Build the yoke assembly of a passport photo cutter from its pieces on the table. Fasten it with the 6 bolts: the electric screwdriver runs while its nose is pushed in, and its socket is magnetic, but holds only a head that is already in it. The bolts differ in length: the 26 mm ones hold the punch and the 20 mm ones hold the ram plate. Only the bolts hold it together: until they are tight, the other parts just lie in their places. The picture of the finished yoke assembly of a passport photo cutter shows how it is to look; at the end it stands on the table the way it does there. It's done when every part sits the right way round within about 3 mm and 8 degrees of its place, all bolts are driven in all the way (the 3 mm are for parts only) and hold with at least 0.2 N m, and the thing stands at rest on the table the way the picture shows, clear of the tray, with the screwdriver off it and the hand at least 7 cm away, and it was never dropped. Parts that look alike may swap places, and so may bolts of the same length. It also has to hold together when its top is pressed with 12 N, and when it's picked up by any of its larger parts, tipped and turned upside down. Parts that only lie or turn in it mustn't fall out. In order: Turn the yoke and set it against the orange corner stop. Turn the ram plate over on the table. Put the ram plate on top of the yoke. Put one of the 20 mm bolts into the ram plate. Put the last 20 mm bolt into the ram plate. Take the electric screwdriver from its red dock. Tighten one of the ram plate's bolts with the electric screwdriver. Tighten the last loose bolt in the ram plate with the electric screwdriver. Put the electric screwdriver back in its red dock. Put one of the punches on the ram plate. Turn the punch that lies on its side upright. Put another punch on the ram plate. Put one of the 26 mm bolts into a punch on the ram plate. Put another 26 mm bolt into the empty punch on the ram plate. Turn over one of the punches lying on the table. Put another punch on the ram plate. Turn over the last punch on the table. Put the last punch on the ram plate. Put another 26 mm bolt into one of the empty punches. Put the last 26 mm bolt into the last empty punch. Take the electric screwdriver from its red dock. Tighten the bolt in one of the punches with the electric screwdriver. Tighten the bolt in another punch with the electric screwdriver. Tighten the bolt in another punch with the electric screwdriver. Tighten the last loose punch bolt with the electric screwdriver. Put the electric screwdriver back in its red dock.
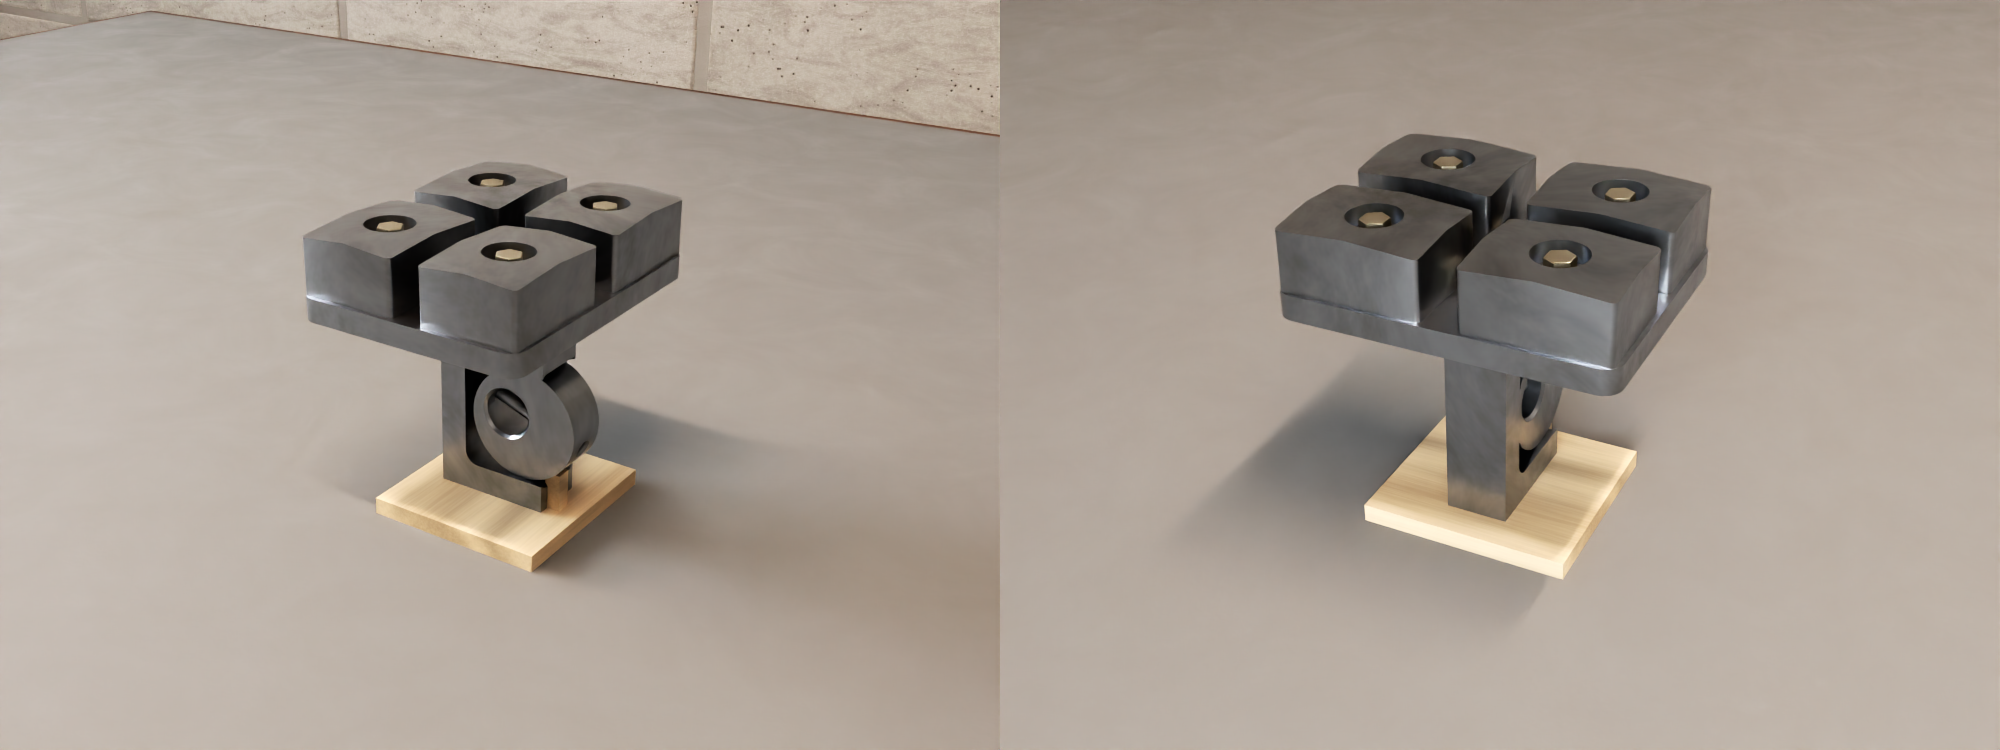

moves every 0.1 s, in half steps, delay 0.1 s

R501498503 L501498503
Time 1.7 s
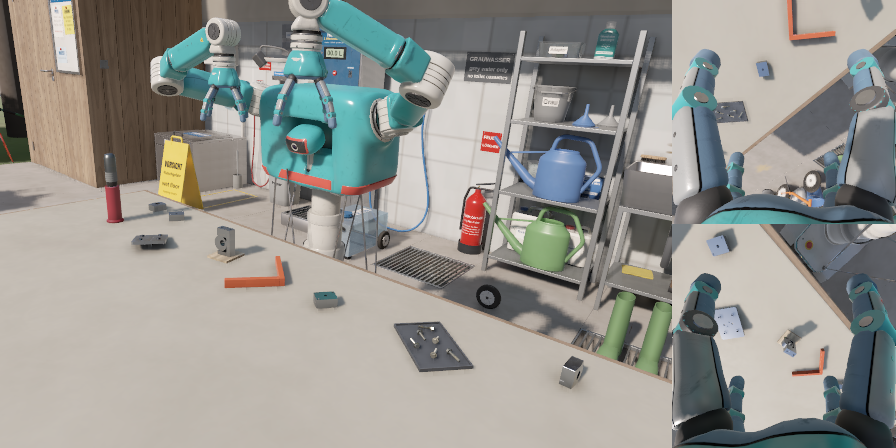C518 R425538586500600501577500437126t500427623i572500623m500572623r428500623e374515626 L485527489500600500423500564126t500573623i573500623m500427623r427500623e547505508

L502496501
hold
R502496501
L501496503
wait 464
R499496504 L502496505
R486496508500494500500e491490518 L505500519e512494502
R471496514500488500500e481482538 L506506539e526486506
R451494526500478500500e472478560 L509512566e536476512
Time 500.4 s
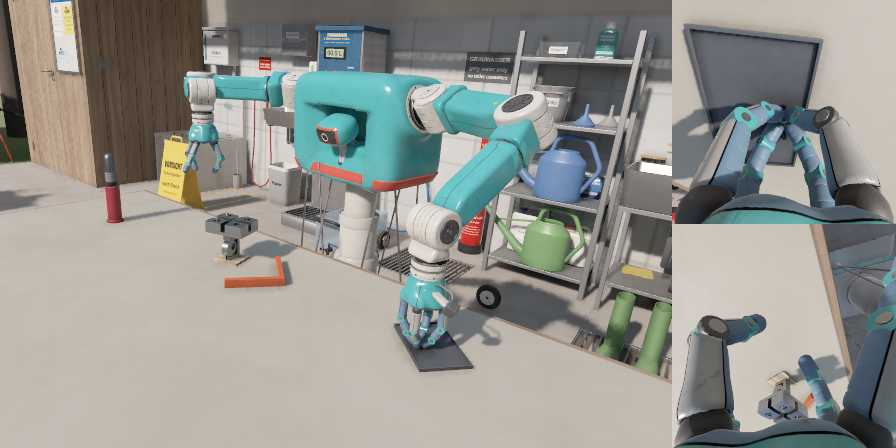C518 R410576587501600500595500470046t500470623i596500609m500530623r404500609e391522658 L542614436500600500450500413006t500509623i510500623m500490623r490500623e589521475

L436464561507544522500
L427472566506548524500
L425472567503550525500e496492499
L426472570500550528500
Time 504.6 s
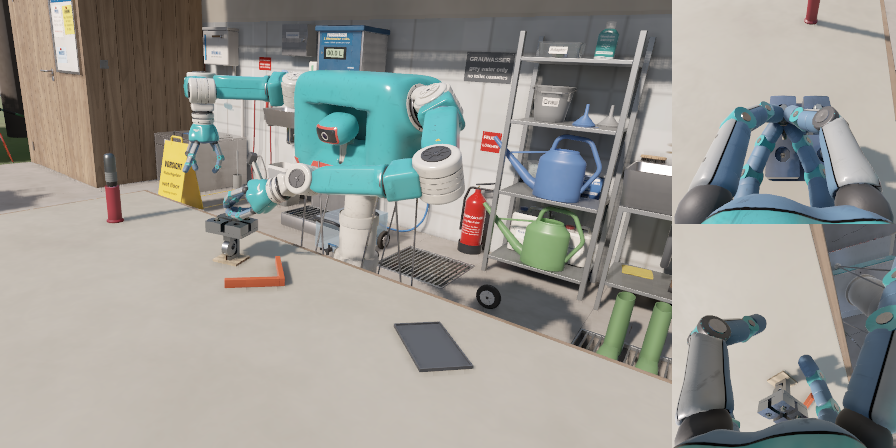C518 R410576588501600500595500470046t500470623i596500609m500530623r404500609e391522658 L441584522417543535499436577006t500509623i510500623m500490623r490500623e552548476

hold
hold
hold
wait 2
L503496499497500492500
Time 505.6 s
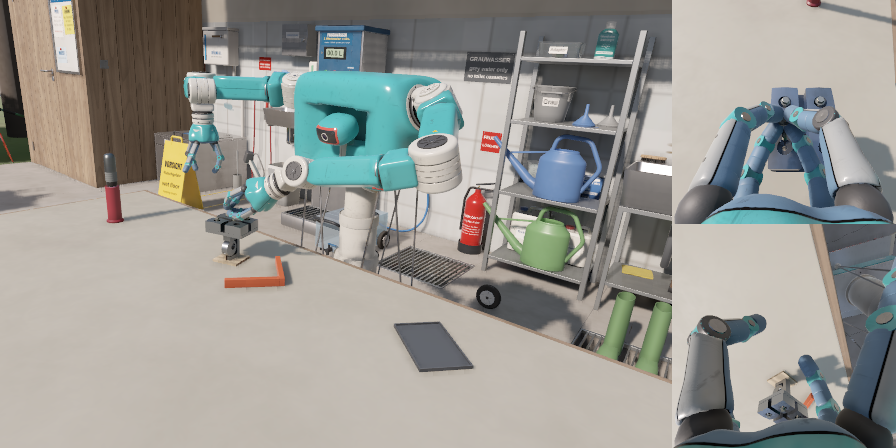C518 R410576588501600500595499470046t500470623i596500609m500530623r404500609e391522658 L442585521421552533493440579006t500509623i510500623m500490623r490500623e549542475

L507502498
L504504500r508500496
L504504500
L504504501
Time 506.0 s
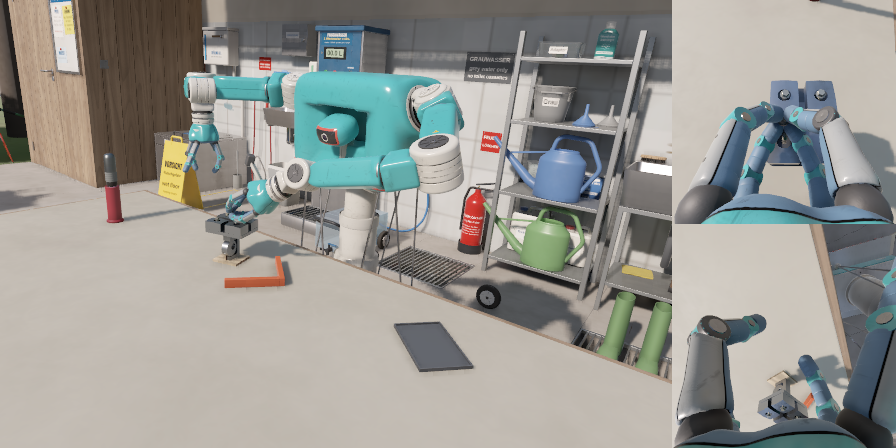C518 R410576588501600500595500470046t500470623i596500609m500530623r404500609e391522658 L443587521422553533493440580006t500509623i510500623m500490623r490500623e550542474

L502502501
hold
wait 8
L502498501
L502500501
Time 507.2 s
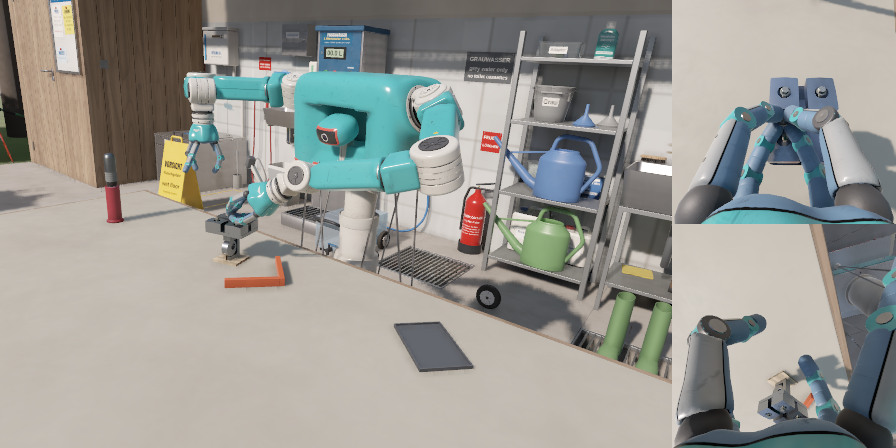C518 R410576588501600500595499470046t500470623i596500609m500530623r404500609e391522658 L444588521422553533493440580006t500509623i510500623m500490623r490500623e550543474

L502502501
hold
L502500501
hold
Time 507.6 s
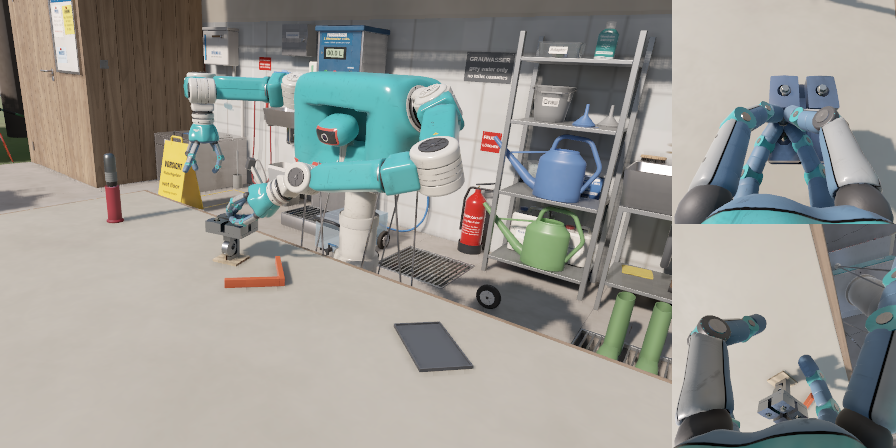C518 R410576588501600500595499470046t500470623i596500609m500530623r404500609e391522658 L444589520421553533493440580006t500509623i510500623m500490623r490500623e550544475

hold
hold
Lm500507497
Lt500496498
Lr507500496
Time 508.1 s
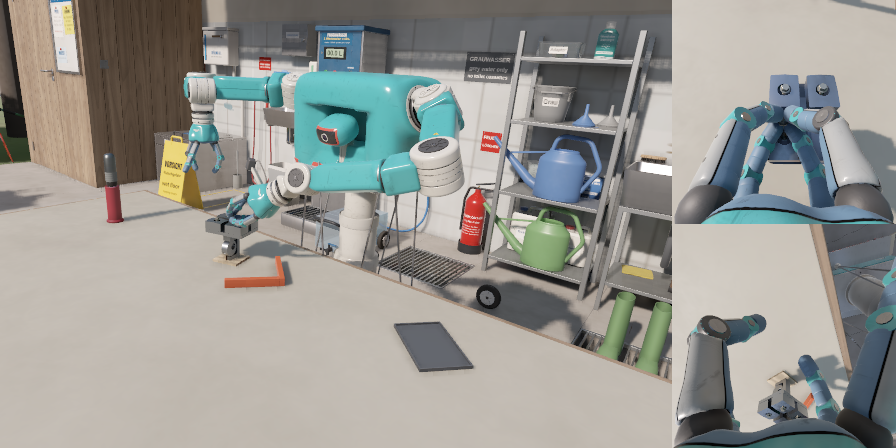C518 R410576588501600500595499470046t500470623i596500609m500530623r404500609e391522658 L444589520421553533493440580006t500509623i510500623m500490623r490500623e550544475

L502498501i495500497
L504498500m500506497
L507496498
L509496499r506500497
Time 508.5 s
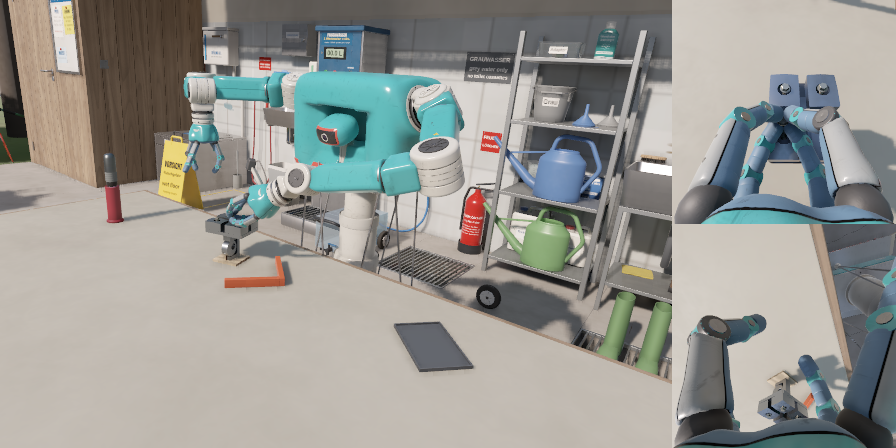C518 R410576588501600500595499470046t500470623i596500609m500530623r404500609e391522658 L444589520421553533493440580006t500509623i510500623m500490623r491500623e550544475

L509498499
L507498498i495500498
L507496498
hold
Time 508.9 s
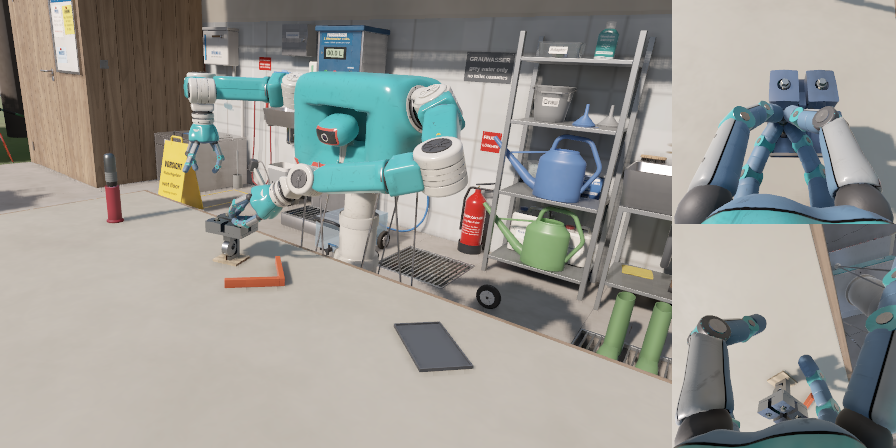C518 R410576588501600500595499470046t500470623i596500609m500530623r404500609e391522658 L445589520421553533493440580006t500509623i510500623m500490623r491500623e552544474

L504496500t500497498
Li494500497r505500497
hold
hold
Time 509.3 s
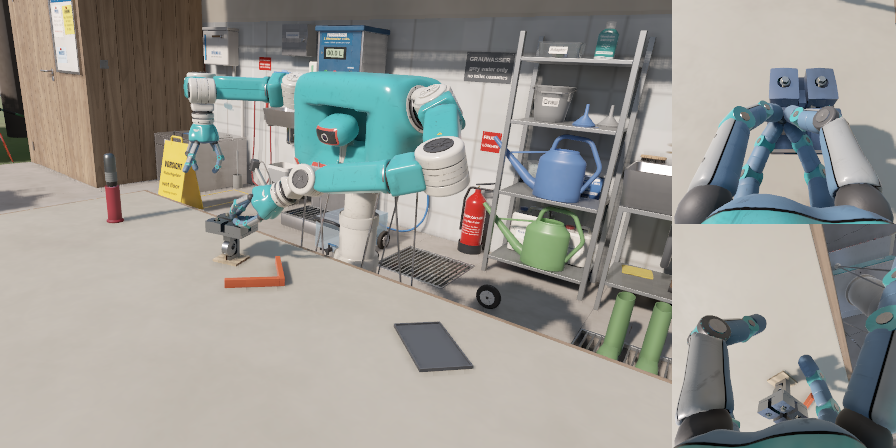C518 R410576588501600500595499470046t500470623i596500609m500530623r404500609e391522658 L446589520421553533493440580006t500509623i511500623m500490623r491500623e553544474

Lm501506497
Lm501506497
Lt500498499i497500499m500504498r503500499
Lt500499500i499500500m500501500r501500500
Lt500501500i501500500m500499500r499500500
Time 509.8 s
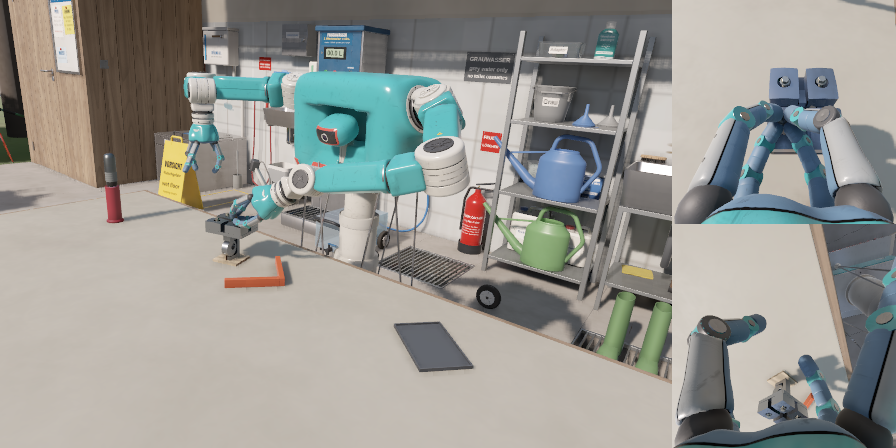C518 R410576588501600500595499470046t500470623i596500609m500530623r404500609e391522658 L446589520421553533493440580007t500509623i511500623m500490623r491500622e553544474

Lt500503500i503500500m500497500r497500500
Lt500504500i504500500m500496500r496500500
Li503500500
Lt500503500r497500500
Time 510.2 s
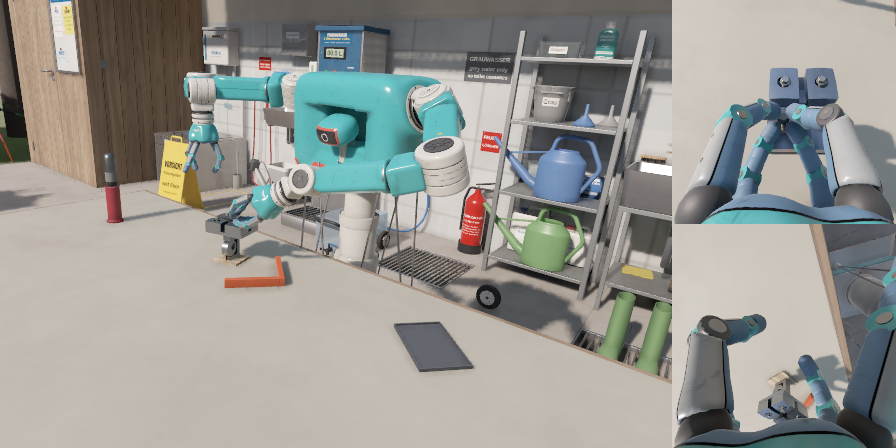C518 R410576588501600500595499470046t500470623i596500609m500530623r404500609e391522658 L446589520422553533493440580013t500513623i514500623m500487623r488500623e553544474

Lm500499500
L502496501r498500500
L507494498
L510494497
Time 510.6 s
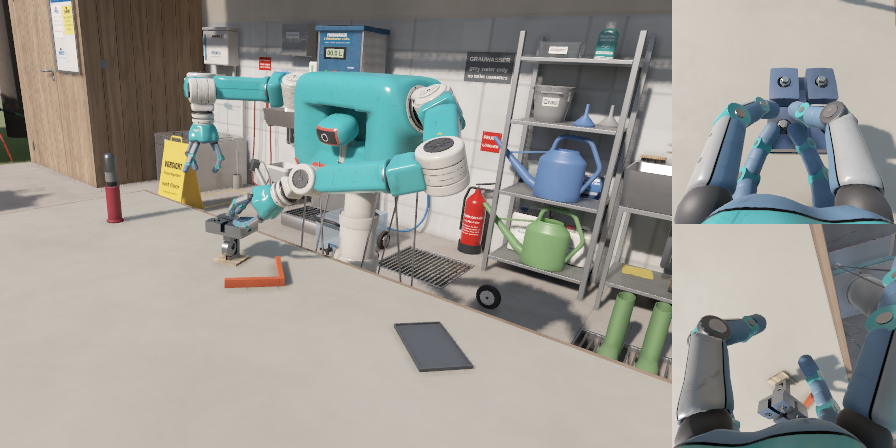C518 R410576588501600500595499470046t500470623i596500609m500530623r404500609e391522658 L446589519422553533493440580016t500515623i515500623m500485623r486500623e553543474

L510492497
L509486499
L511476500
L510468497
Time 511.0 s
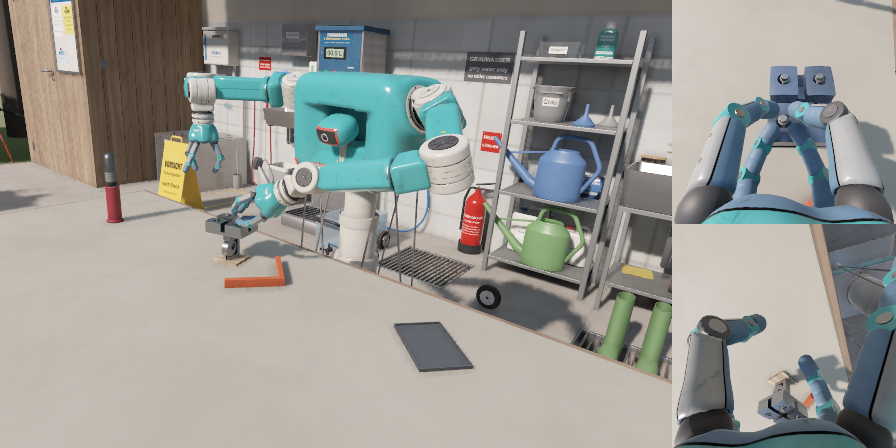C518 R410576588501600500595499470046t500470623i596500609m500530623r404500609e391522658 L448587519422553533493440580017t500515623i515500623m500485623r485500623e554542474

L507464498
L504470500
L504482500
L502492501
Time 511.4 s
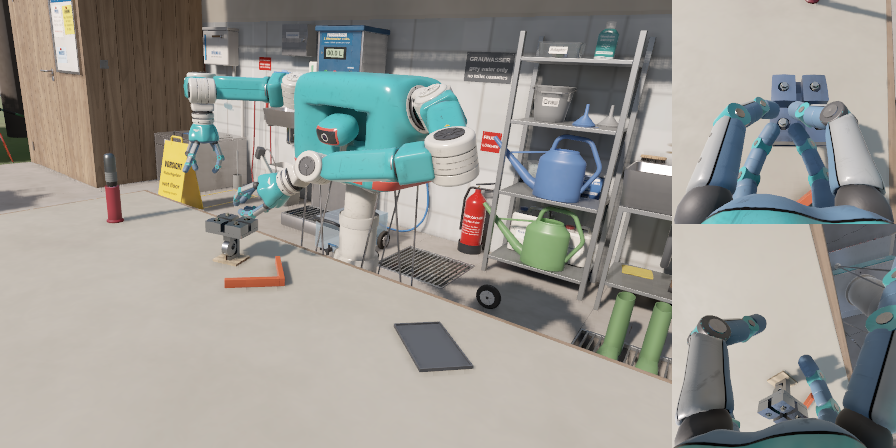C518 R410576588501600500595499470046t500470623i596500609m500530623r404500609e391522658 L449582518421553533493440580017t500515623i515500623m500485623r485500623e556538472

hold
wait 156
Rt500499501m500502500
Rt500489504i494500505m500511503r506500505
Rt500476504i486500510m500526503r514500510
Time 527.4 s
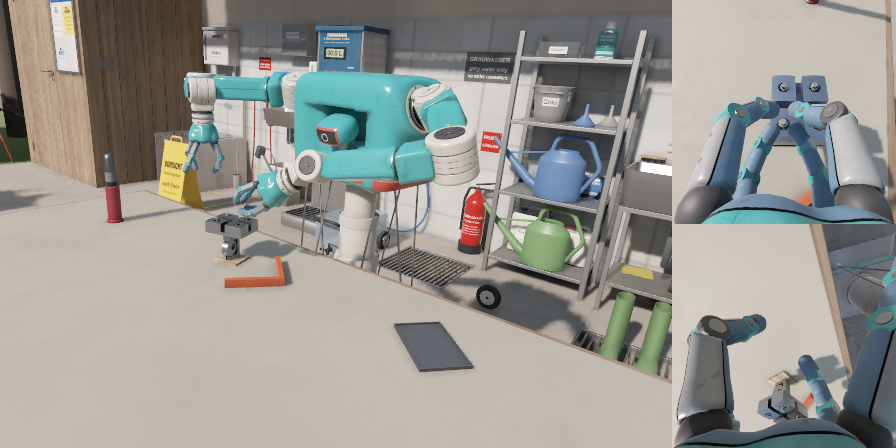C518 R410576588501600500595500470046t500470623i596500609m500530624r404500609e391522658 L449581518421553533493440580017t500515623i515500623m500485623r485500623e556538472

Rt500464501i480500513m500537501r520500513
Rt500468497i481500510m500533497r519500510
Rt500479496
Ri494500503
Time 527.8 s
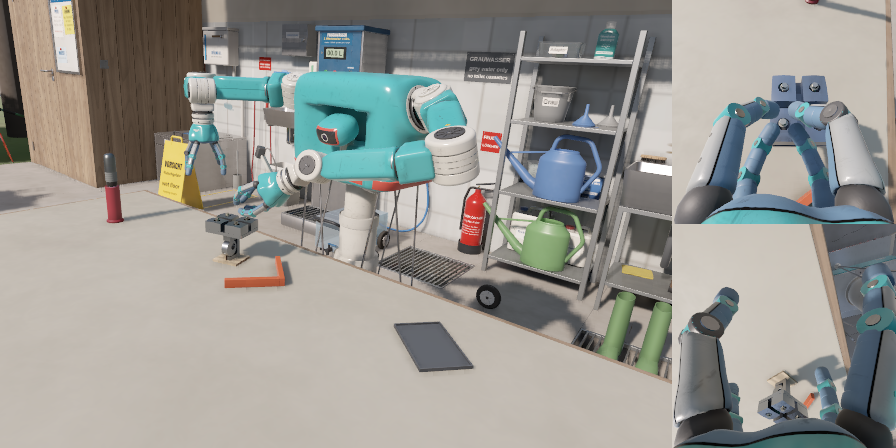C518 R410576588501600500595499470113t500436626i579500620m500563626r421500620e391522658 L449581518421553533493440580017t500515623i515500623m500485623r485500623e556538472

Rr502500501
hold
hold
Rm500501500
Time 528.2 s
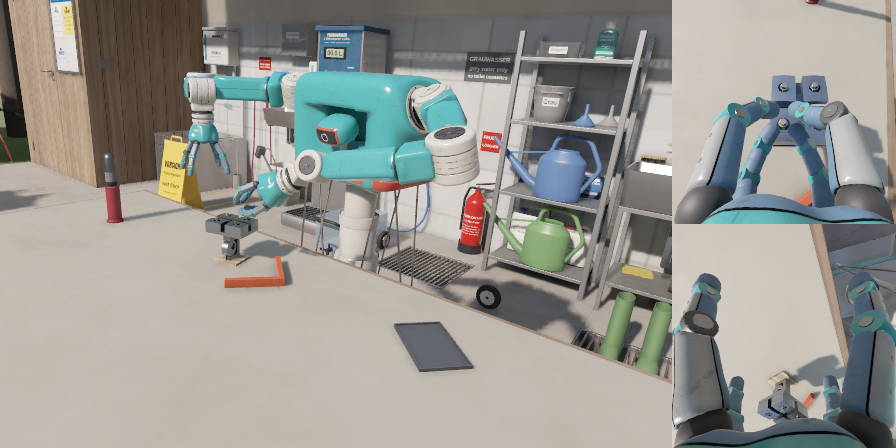C518 R410576588501600500595499470126t500427623i573500623m500572623r427500623e391522658 L449581518422553533493440580017t500515623i515500623m500485623r485500623e556538472

hold
Rt500504500i496500500m500497500r504500500 L502494501
Rt500512500i488500500m500488500r512500500 L504484500499500497500
R501492503r512500500 L510472495498500495500
R501488503t500510499i490500499m500490499r511500499 L532472483492500482500
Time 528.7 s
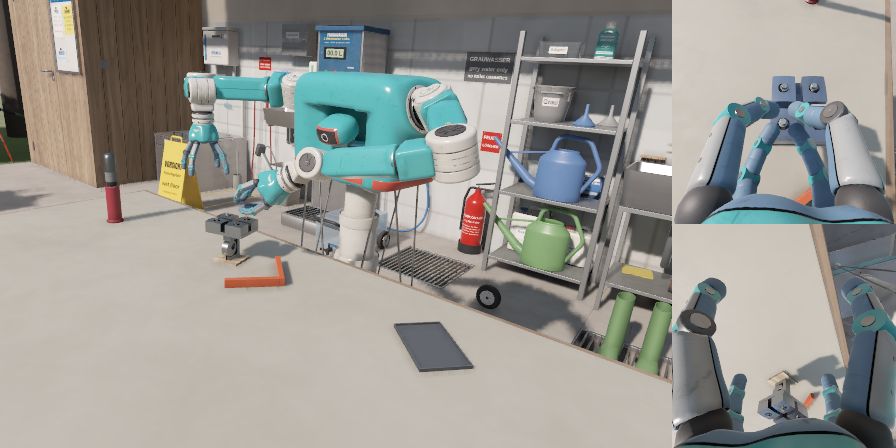C518 R410576588501600500595499470117t500435624i565500624m500565624r435500624e391522658 L450580518422554533492440580017t500515623i515500623m500485623r485500623e556537472

R502486501t500507499i490500499m500490499r511500499 L560480467485500466500
R502486501t500506500i489500500m500489500r512500500 L573486460481500456500
R502486501t500505500i488500500m500488500r513500500 L579490457479500453500e522420500
R497486501t500506500i488500500m500488500r513500500 L583490457480500452500
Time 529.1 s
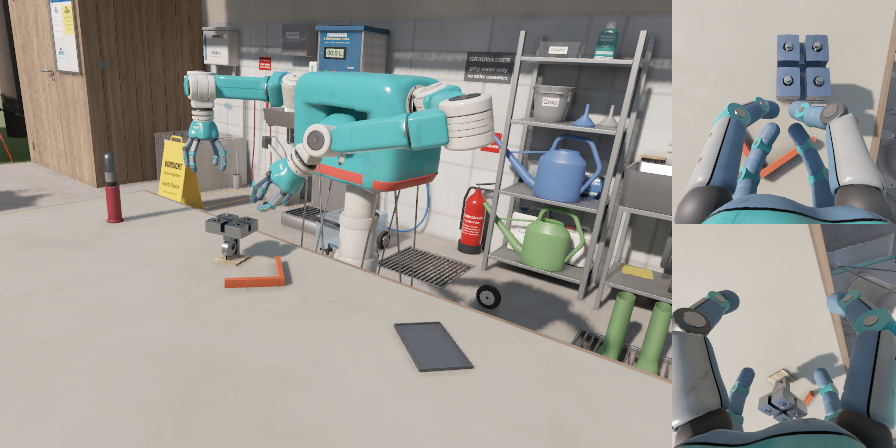C518 R410573588501600500595499470096t500444623i553500623m500553623r448500623e391521658 L463577511439575525478453586017t500515623i515500623m500485623r485500623e560522470

R493486502500498500500t500507500i488500500m500488500r512500500 L584490455480500452500
R469484503500490500500t500508500i488500500m500488500r511500500 L584496455480502452500
R438472504500480500500t500508500i494500500m500494500r505500500 L582494454478502451500
R415472508500474500500t500509500i495500500m500495500r505500500 L577492457479500453500
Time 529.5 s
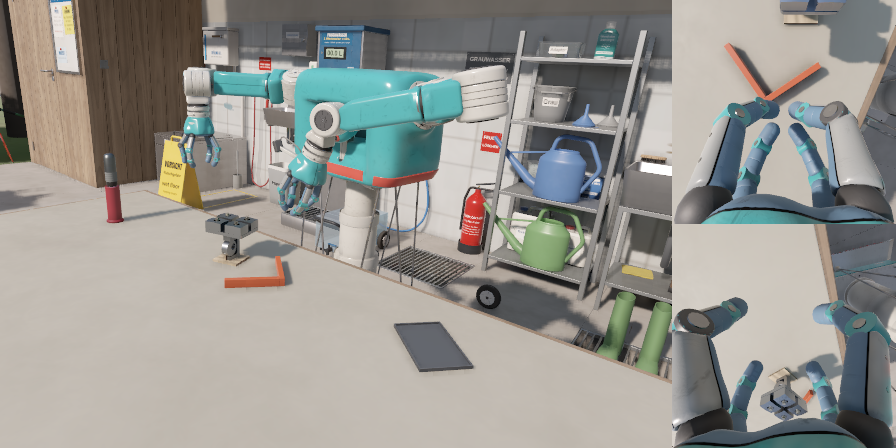C518 R405570588501600500597499475074t500452623i540500623m500540623r462500623e392519659 L482576501469594513466476591017t500515623i515500623m500485623r485500623e565510471

R405474508498470499500t500510500i496500500m500496500 L570492463482500459500
R400476509498468499500t500503500i493500499m500493499r507500499 L554494472485500466500
R399476510500468500500t500514497i476500493m500476493r523500493 L536494480490500477500
R399478510499468502500t500526491i462500482m500462482r537500482 L519496490
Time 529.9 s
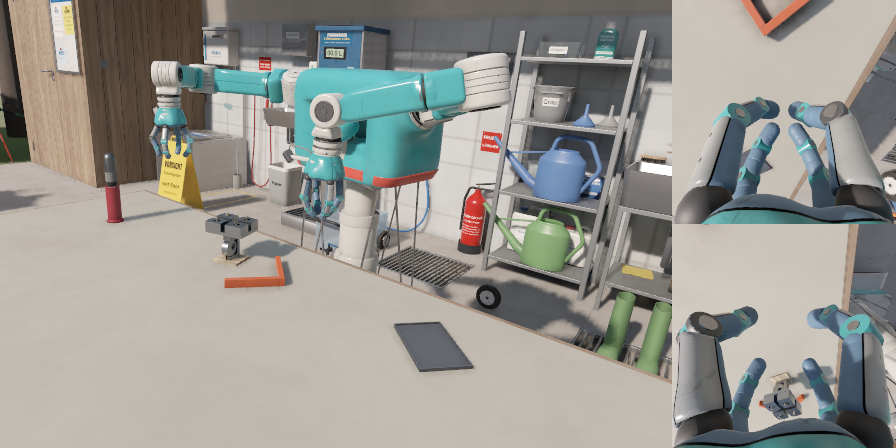C518 R384566589502600499600498497059t500461623i534500623m500534623r467500623e392516661 L496576493497600501462497593017t500515623i515500623m500485623r485500623e565505472

R401478507497468501500t500528489i466500482m500466482r533500482 L508496497497500497500
R401476507497468501500t500494502i517500505m500517505r483500505
R400478509499468502500t500483507r472500512 L499496502500500500500
R401478507499468502500r473500511
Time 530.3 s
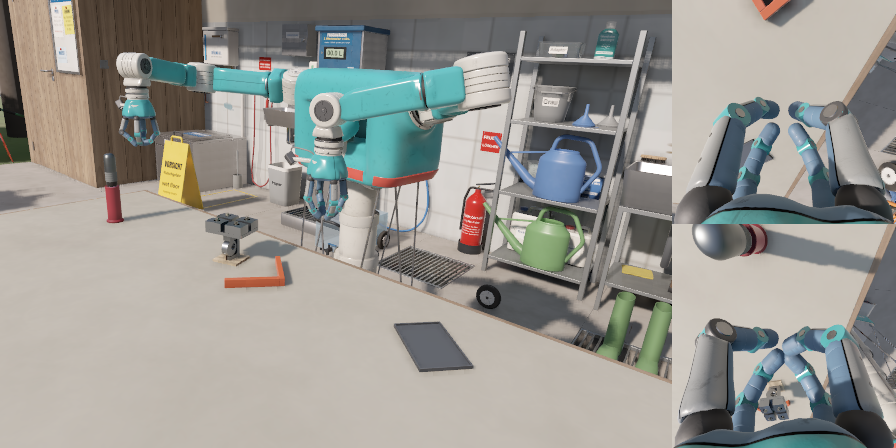C518 R362561590502600498598498521022t500479619i514500617m500514617r486500616e392516657 L498576492500600500462500593017t500515623i515500623m500485623r485500623e565504472

R404480504499468502500
R419494503499474502500i505500501
R441512503499480502500
R469532503
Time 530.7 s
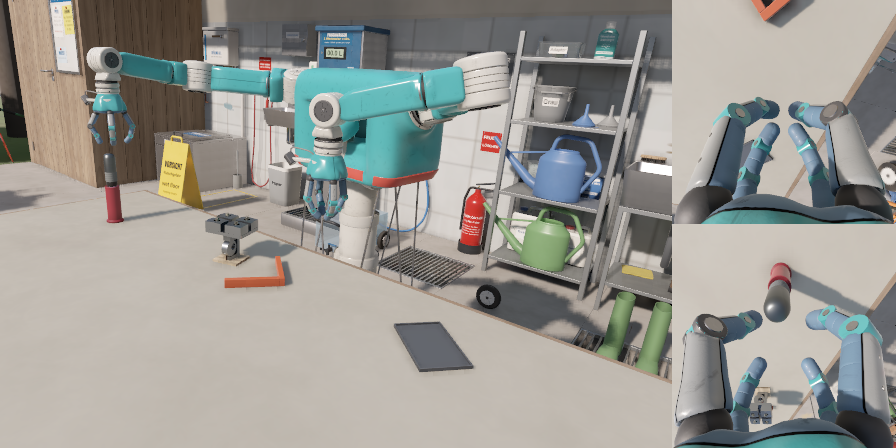C518 R343560591503600498592498540055t500466623i534500623m500534623r466500623e392514645 L498576492500600500462500593017t500515623i515500623m500485623r485500623e565504472

R490546503
R501548503
R503540499
R503522499
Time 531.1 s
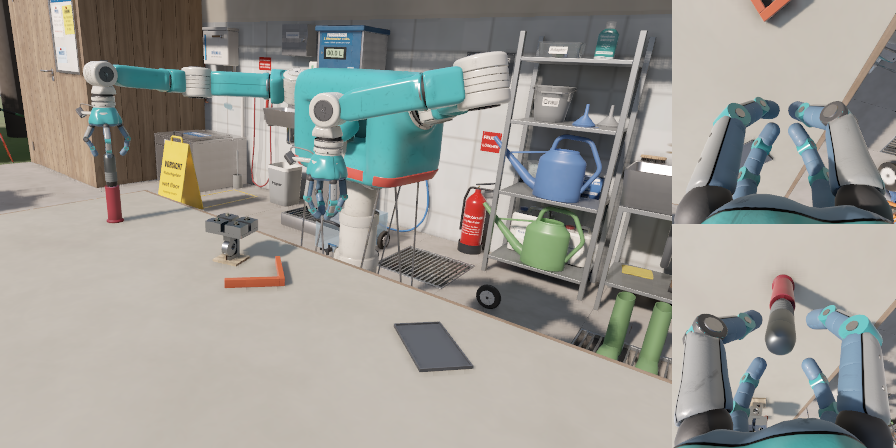C518 R340570591502600498590499543055t500466623i535500623m500535623r466500623e392519642 L497575492500600500462500593017t500515623i515500623m500485623r485500623e565504472

hold
L502496501
hold
hold
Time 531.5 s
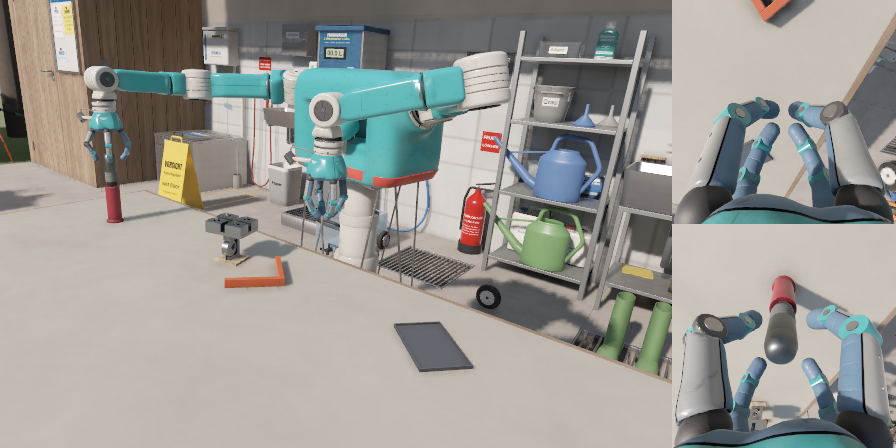C518 R340572591502600498590499543055t500466623i535500623m500535623r466500623e392520642 L498575492500600500462500593017t500515623i515500623m500485623r485500623e565504472

hold
R502496501
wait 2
R502500501
R500514500
R501532498502498501500
R503552499
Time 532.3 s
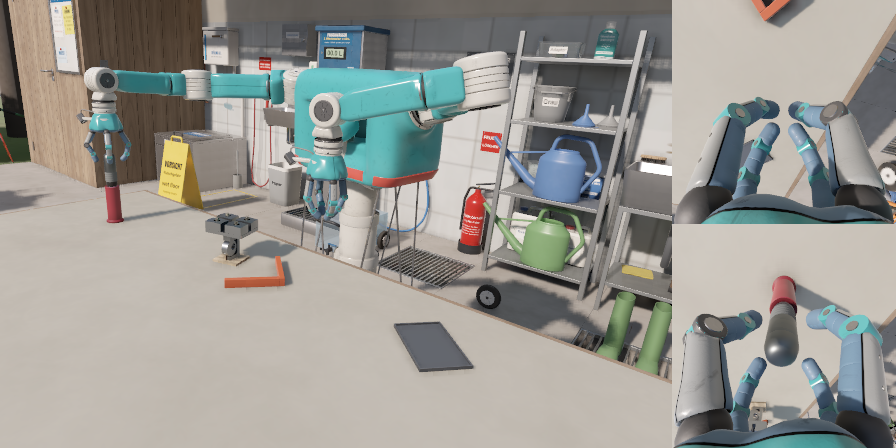C518 R340573591502600498590499543055t500466623i535500623m500535623r466500623e392521642 L498576492500600500462500593017t500515623i515500623m500485623r485500623e565504472

R505560498501500503500
R503550499
R502532501
R502516501
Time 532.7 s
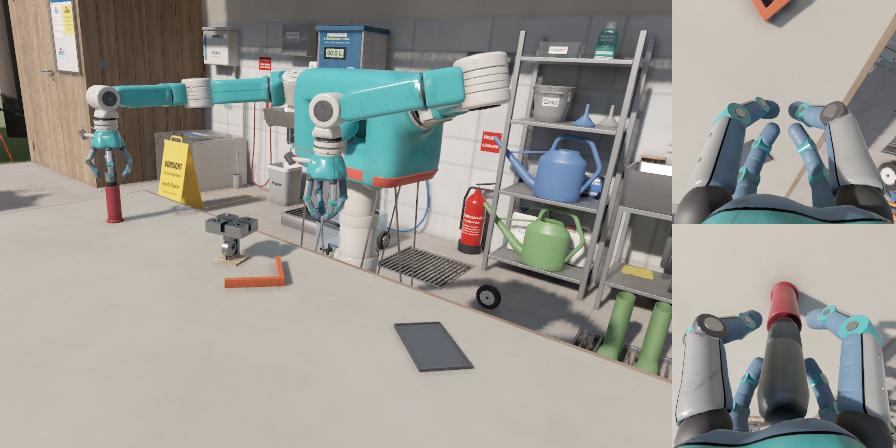C518 R340585590501600499590500543055t500466623i535500623m500535623r466500623e393527641 L498576492500600500462500593017t500515623i515500623m500485623r485500623e565504472

hold
R500498500
Rt500506500i495500500m500496500r505500500
R501496503
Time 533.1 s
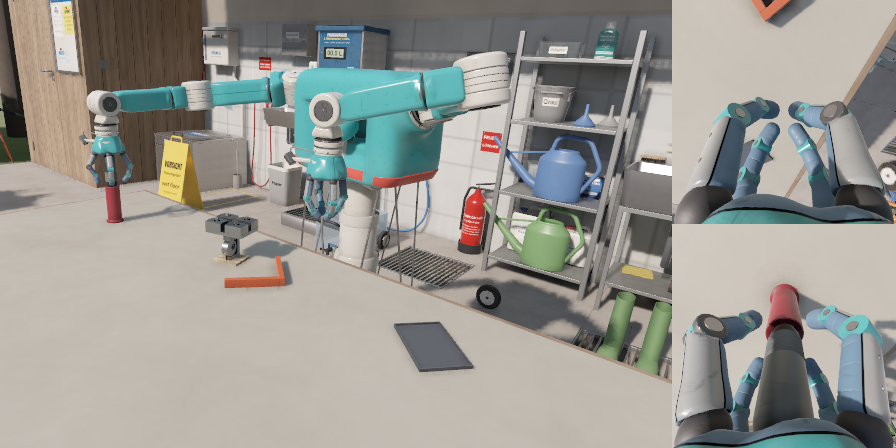C518 R341588590501600499590500543055t500466623i535500623m500535623r466500623e393529640 L498576492500600500462500593017t500515623i515500623m500485623r485500623e565504472

R501498503t500506500i495500500m500496500r505500500
Rt500506500i495500500m500496500r505500500
Rt500506500i495500500m500496500r505500500
Rt500506500i495500500m500496500r505500500
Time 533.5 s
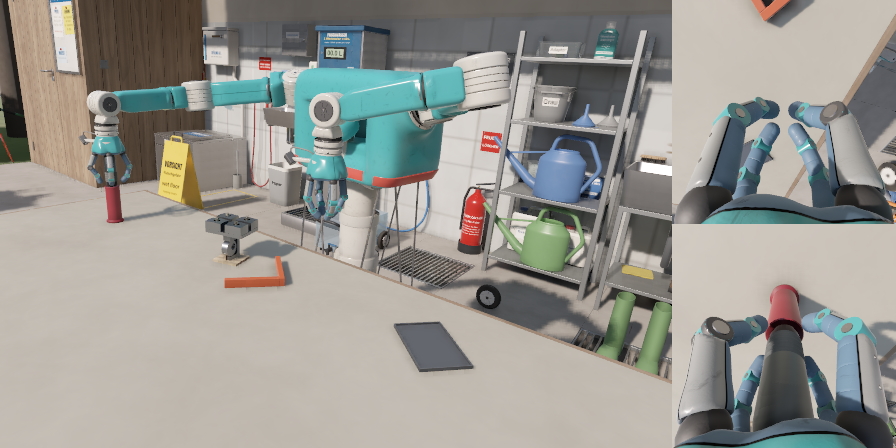C518 R340588590501600499590500543044t500473623i529500623m500531623r471500623e393529641 L498576492500600500462500593017t500515623i515500623m500485623r485500623e565504472

Rt500506500i495500500m500496500r505500500
Rt500506500i495500500m500496500r505500500
Rt500506500i495500500m500496500r505500500
Rt500500499i495500500m500496500r505500500
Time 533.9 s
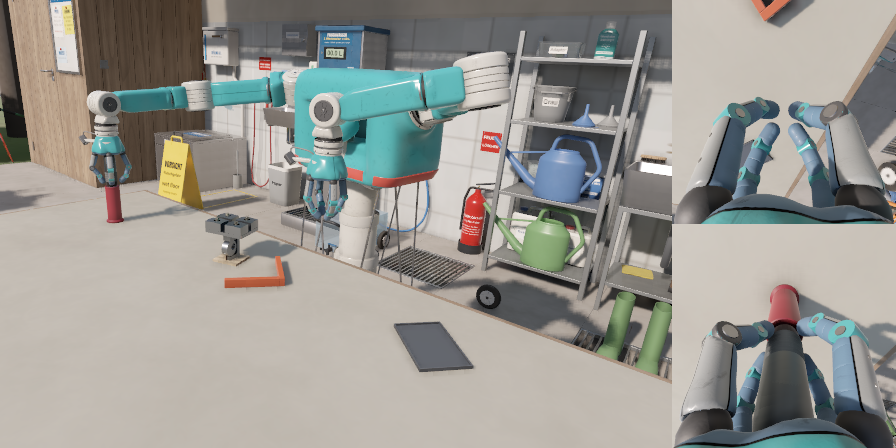C518 R340588590501600499590500543033t500479624i524500623m500526623r476500623e393529640 L498576492500600500462500593017t500515623i515500623m500485623r485500623e565504472

Ri495500500m500496500r505500500
Ri499500500m500496501r501500500
Rm500496500
Ri497500499m500499500r503500499
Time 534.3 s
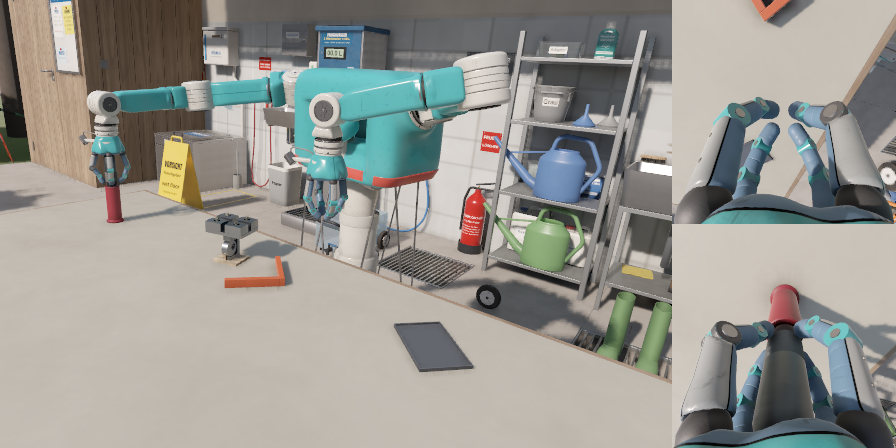C518 R340588590501600499590500543030t500479623i521500624m500522624r479500624e393529640 L498576492500600500462500593017t500515623i515500623m500485623r485500623e565504472

Rt500515493i477500488m500480489r524500488
Rt500527483i462500472m500464474r539500471
Rt500533476i456500459m500458462r545500458
Ri457500460m500459463r544500459
Rt500531477i457500461m500459464r543500460
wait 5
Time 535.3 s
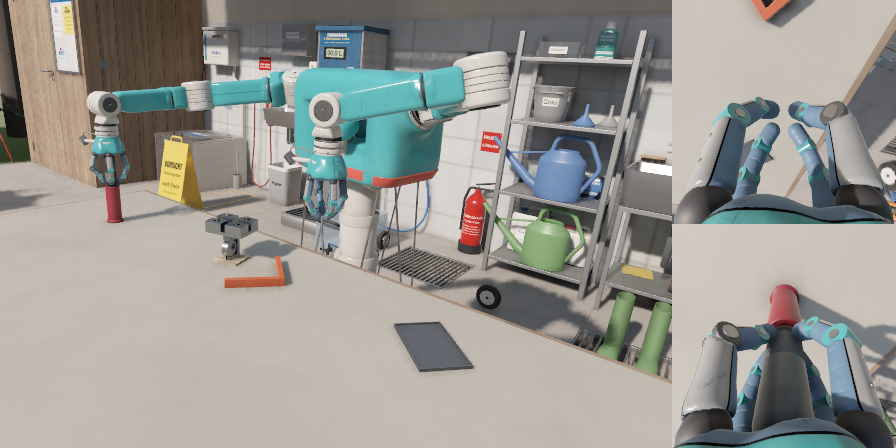C518 R340588590501600499590500543024t500482622i519500622m500519622r481500623e393529640 L498575492500600500462500593017t500515623i515500623m500485623r485500623e565504472

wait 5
R501492503
R502478501
R502460501
R502432501m500459465
R504414501
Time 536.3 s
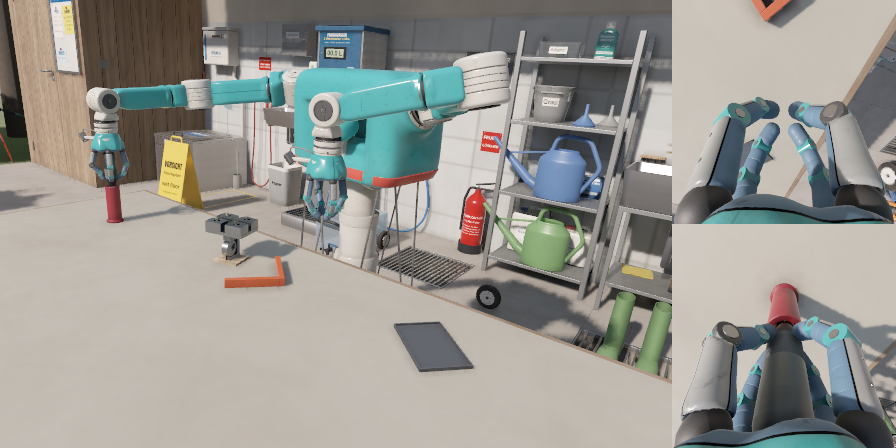C518 R340585590501600499590500543024t500482622i519500623m500519622r481500623e393527641 L497575492500600500462500593017t500515623i515500623m500485623r485500623e565504472

R500408500
R501412498
R511416494
R527428487e501462503
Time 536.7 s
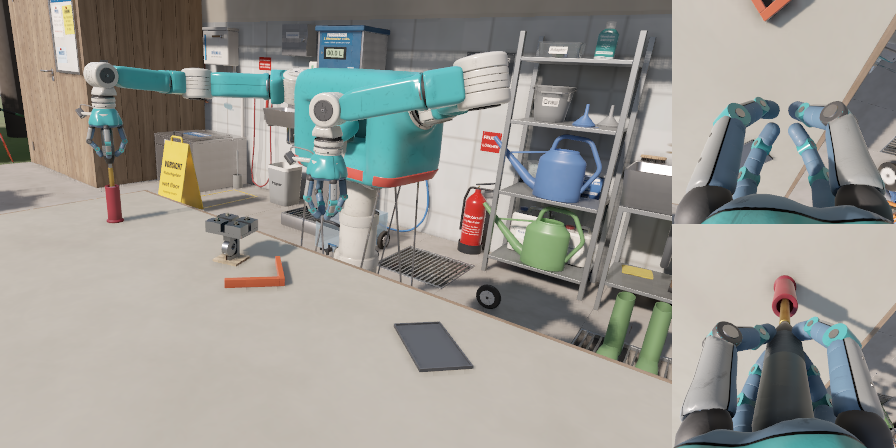C518 R340567590501600499590500543024t500482622i519500623m500519622r481500623e392519641 L497575492500600500462500593017t500515623i515500623m500485623r485500623e565504472

R553454473 Le498500499
R577480461e498496516
R589498453503500499500 Le500508500
R589490448e499498497
